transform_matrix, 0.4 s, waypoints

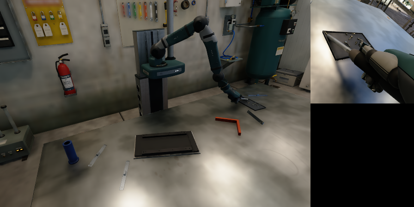R 471 383 9, -9 15 -98, 89 46 -1, 0, tips 65 97 77, 21 40 80, 6 35 72. Base. Camera 1212 -543 600, -81 35 -47, 42 91 -5
matrix: -0.449 0.889 -0.090 0.471 0.876 0.457 0.151 0.383 0.176 -0.011 -0.984 0.009; gripper: 0.000; thumb: 0.065 0.097 0.077; index: 0.021 0.040 0.080; middle: 0.006 0.035 0.072
base: 0.000 0.000 0.000

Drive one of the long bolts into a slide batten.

matrix: -0.576 0.813 0.091 0.487 0.812 0.555 0.179 0.384 0.094 0.177 -0.980 0.007; thumb: 0.064 0.096 0.079; index: 0.022 0.039 0.072; middle: 0.005 0.037 0.063
base: 0.000 0.000 0.001
